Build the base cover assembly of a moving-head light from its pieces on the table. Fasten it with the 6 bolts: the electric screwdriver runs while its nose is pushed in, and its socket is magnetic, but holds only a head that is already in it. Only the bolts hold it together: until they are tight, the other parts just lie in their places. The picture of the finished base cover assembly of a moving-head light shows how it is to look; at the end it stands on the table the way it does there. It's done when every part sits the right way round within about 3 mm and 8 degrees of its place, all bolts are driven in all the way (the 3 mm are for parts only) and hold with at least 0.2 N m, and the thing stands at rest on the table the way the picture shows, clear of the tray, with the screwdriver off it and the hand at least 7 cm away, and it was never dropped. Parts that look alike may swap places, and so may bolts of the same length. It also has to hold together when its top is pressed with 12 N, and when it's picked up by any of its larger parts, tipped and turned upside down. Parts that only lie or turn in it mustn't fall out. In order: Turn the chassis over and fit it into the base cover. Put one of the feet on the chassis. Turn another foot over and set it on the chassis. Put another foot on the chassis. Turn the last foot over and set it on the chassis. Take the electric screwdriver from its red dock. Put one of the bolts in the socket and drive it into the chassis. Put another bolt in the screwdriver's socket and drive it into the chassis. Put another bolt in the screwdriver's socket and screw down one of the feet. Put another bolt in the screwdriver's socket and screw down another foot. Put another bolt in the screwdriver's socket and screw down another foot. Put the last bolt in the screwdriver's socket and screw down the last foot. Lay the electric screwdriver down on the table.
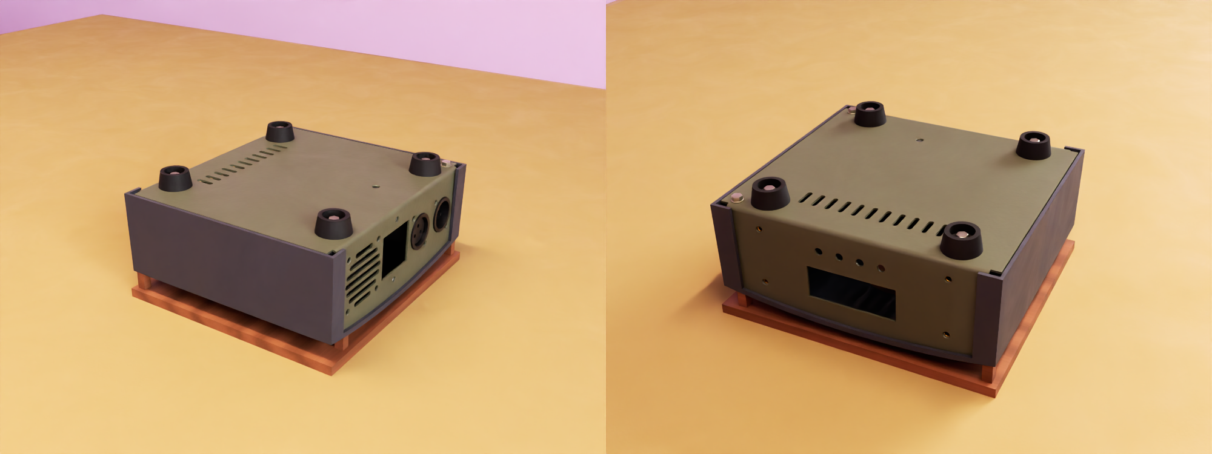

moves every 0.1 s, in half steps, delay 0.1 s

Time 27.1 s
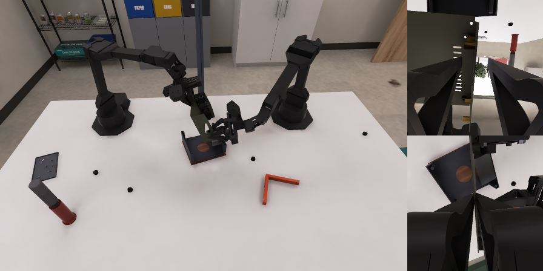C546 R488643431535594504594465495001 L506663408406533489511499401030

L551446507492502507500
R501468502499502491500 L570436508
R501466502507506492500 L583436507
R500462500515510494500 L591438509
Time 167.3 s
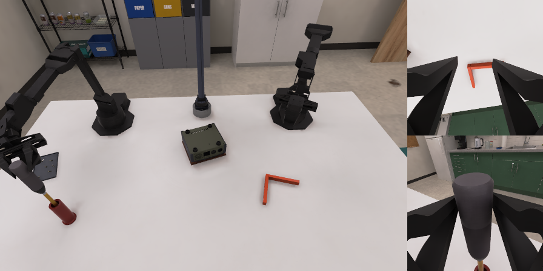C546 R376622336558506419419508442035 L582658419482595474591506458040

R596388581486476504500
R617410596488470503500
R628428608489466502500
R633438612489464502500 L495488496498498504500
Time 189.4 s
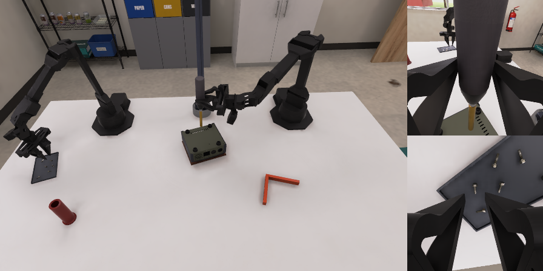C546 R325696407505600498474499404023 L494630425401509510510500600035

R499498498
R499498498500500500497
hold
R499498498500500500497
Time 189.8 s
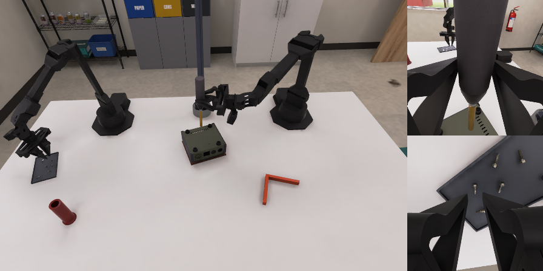C546 R325696407505600498474499404017 L494630425401509510510500600035

hold
hold
R499500498
R498504497
R498512497
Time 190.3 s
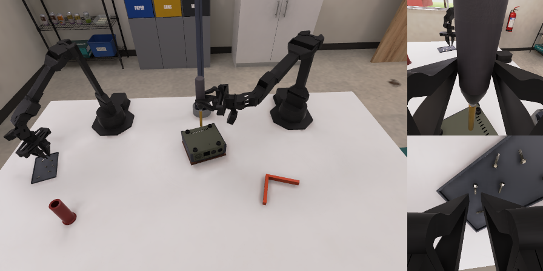C546 R325696407505600498474499404014 L494630425401509510510500600035

R498520497
R498524497
R499524498
R499522498
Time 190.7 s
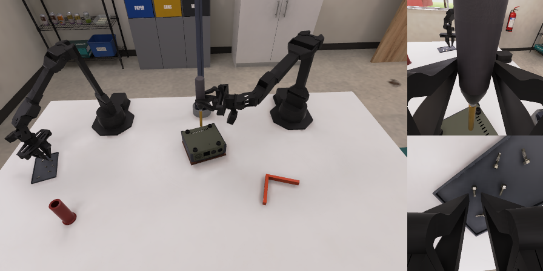C546 R325699407505600498473499404014 L494630425401509510510500600035

R500516500
hold
hold
hold
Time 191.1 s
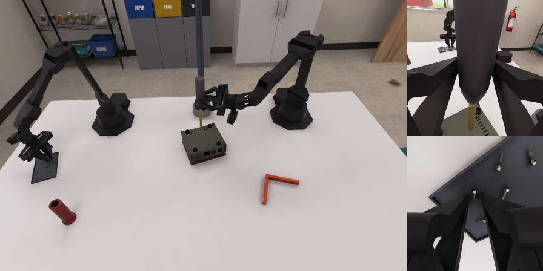C546 R325701407505600498474500404014 L494630425401509510510500600035

R499502498498500501497
hold
hold
R500500500500500500497
hold
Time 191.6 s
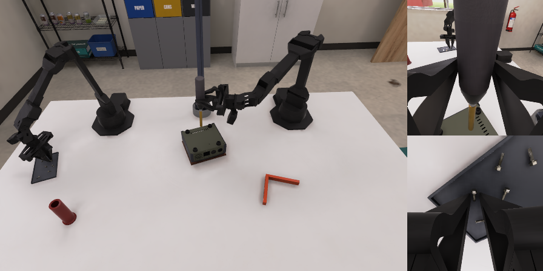C546 R325701407505600498474499404011 L494630425401509510510500600034

R500500500500500500497
hold
hold
hold
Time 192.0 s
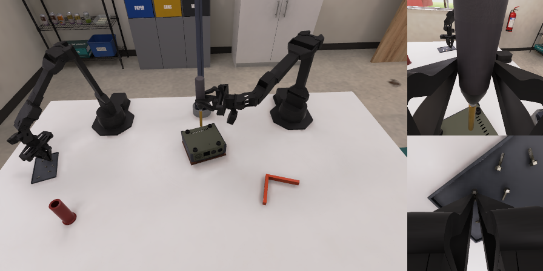C546 R325701407505600498474499404002 L494630425401509510510500600034

hold
R500500500500500500507
hold
hold
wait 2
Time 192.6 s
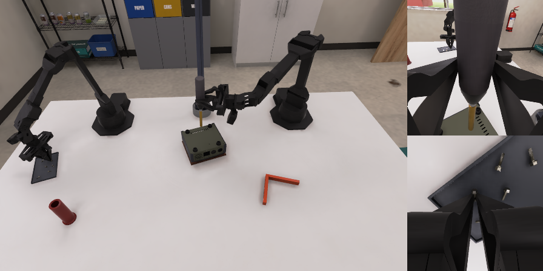C546 R325702407505600498474499404002 L494630425401509510510500600034

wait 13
R499490498498500501500
R496468493495500503500
R504448491492498502500
R524432490490496499500
R552422486488494495500
R584426481484492488500
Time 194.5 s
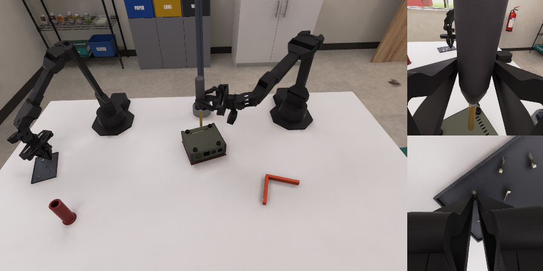C546 R326699407507600498474500403002 L494630425401509510510500600034

R614436482483490482500
R635444481481488476500
R646448484480486474500
R651448486481486472500
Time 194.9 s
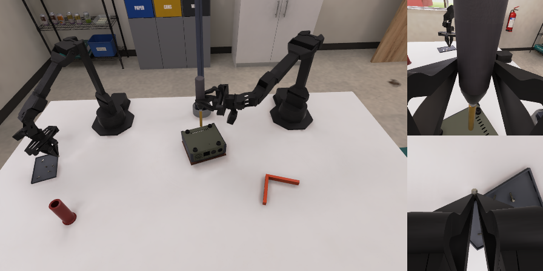C546 R341691405516598492477496403002 L494630425401509510510500600034

R652450487481486472500
R653450489482486469500
R653450489484486468500
R653452489485486467500
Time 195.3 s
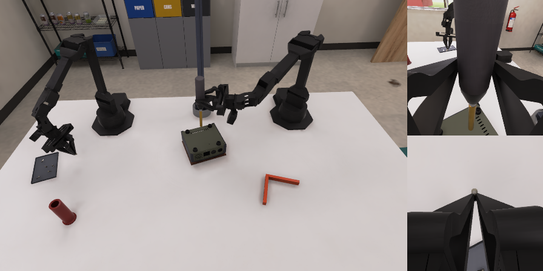C546 R364686403532594487483492402002 L494630425401509510510500600034

R653454489487486466500
R654456486488486468500
R657460487490486467500
R658468489494486466500
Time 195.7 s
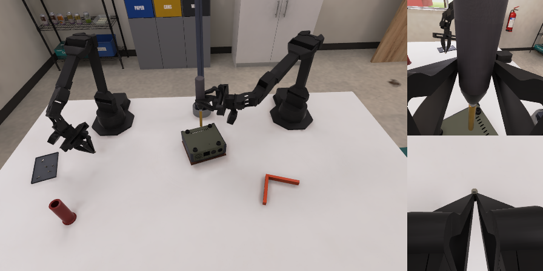C546 R386681401549586485488490401002 L494630425401509510510500600034

R656472490496488465500
R653472485498488464500
R651474481498488464500
R653472480498486464500
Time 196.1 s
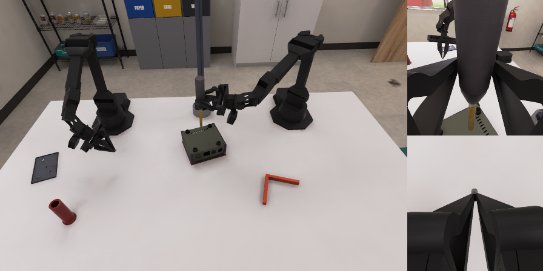C546 R410677400565575488494489401002 L494630425401509510510500600034

R655470479498486464500
R656470481499486463500
R656472481501486462500
R655472484504486463500
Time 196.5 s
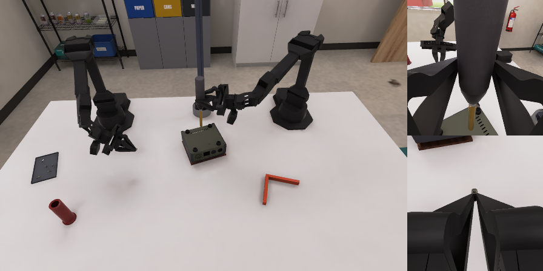C546 R433674398578562494499491400002 L494630425401509510510500600034

R655472484506486462500 L505456501496498509500
R650472484507486464500 L513432499493498511500
R649472485507486464500 L525410488490494515500
R650474487508486463500 L538394466490488515500
